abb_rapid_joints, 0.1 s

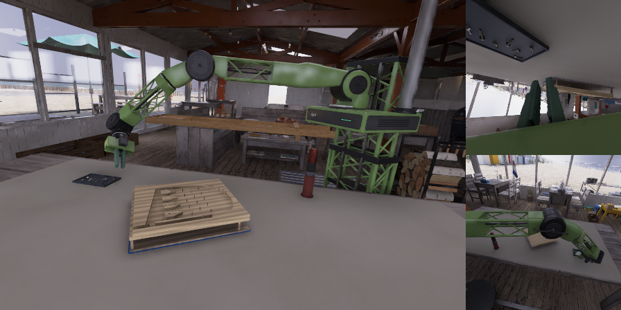R joints 17 83 50 50 78 21, 1067 -113 57, -4 79 -61, -89 -30 -34, 12. Torso joints 816. Base. Camera 946 877 379, -34 -90 -26, -94 33 5
MoveAbsJ [16.7,82.5,49.8,50.0,77.8,20.5], vmax, fine, tool0;
g_MoveTo 12.0;
Set_torso [815.6];
Set_base [0.0,0.0,0.0];

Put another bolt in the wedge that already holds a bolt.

MoveAbsJ [17.6,84.5,45.7,51.6,80.0,30.5], vmax, fine, tool0;
Set_base [-0.2,0.1,0.0];
